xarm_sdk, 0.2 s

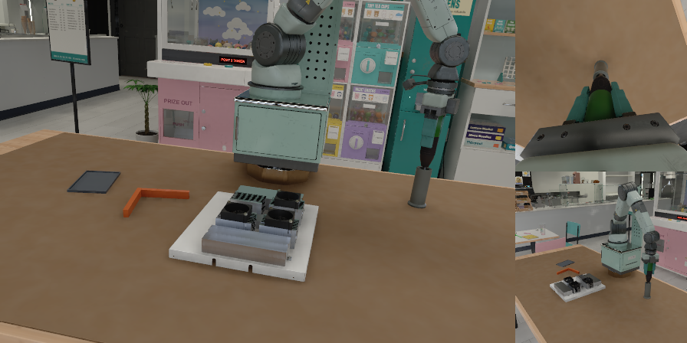R 103 396 179, 0 0 -100, -88 48 0, 37. Camera 1210 152 428, -93 -17 -33, -20 98 7
arm.set_servo_cartesian([102.5, 395.9, 179.0, -179.9, 0.0, -118.5])
arm.set_gripper_position(334)

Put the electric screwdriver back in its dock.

arm.set_servo_cartesian([102.7, 395.9, 179.6, -179.9, 0.0, -118.6])
arm.set_gripper_position(9)
